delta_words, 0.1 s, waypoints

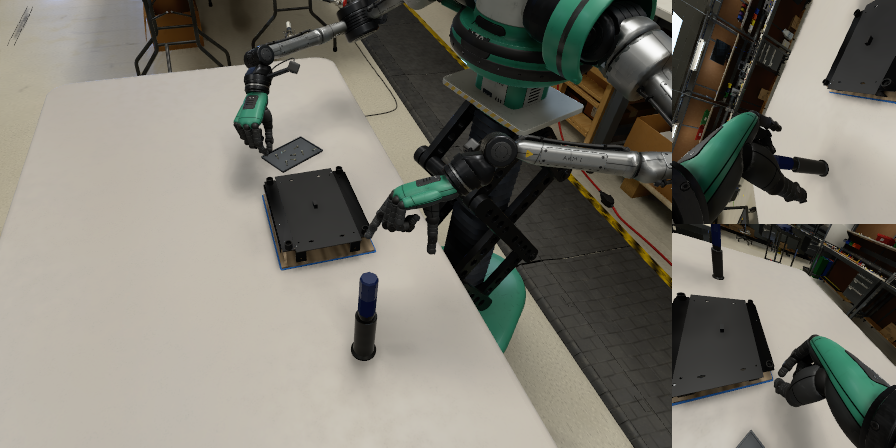R -165 705 1020, 23 96 -16, -38 -7 -92, 0, tips 16 38 123, 16 56 123, 7 43 70, -10 40 62, -21 39 56. L 117 612 614, -21 92 -34, 97 16 -17, 68, tips 15 9 124, 15 -103 124, 6 -44 74, -10 -40 66, -21 -39 60. Base. Camera 819, 0 68 73, 100 -1 0

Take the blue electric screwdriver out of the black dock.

R right 1 up 6 away 46 tipnear 3 cw 21 tipleft 3t500502500i500499500m500500496r500501496l500501498 L left 6 down 12 near 19 tipnear 16 cw 13 tipleft 7 open 5t500503499i500498499m501500499r500500500l500500500 B500500500
